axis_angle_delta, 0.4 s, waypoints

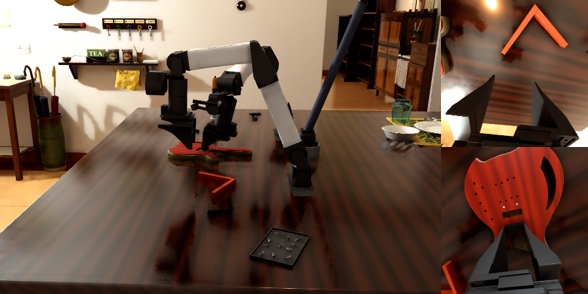R 375 30 808, 24 -7 -97, -37 -93 -2, 38. L 400 297 889, 3 2 -100, 1 100 2, 75. Camera 263 1599 1262, 4 -96 -28, -100 -4 1

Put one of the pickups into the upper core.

right position: -0.1 0.1 -0.4; rotation: -0.48 0.32 0.81 0.2; gripper: 3.4
left position: 0.0 0.0 0.0
